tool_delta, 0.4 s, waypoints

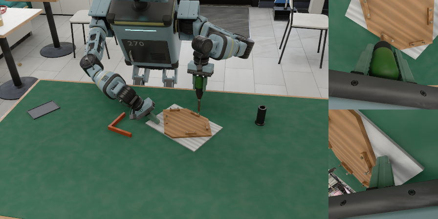R -70 971 1249, 65 76 -3, -76 65 3, 0. L 135 807 1283, -4 100 -9, -92 0 40, 36. Base. Camera 1752, -2 59 81, 100 4 0

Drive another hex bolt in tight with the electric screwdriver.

R499504504499500500500 L501501506499500512487 B500500500
